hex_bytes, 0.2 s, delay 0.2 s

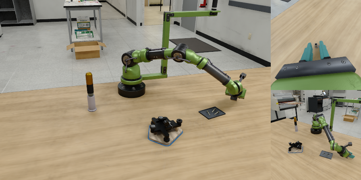R 575 608 1155, 43 56 71, 86 0 -52, 26. Camera 1404, 0 45 89, 100 0 0

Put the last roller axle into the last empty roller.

7E47FB821800800800B8A
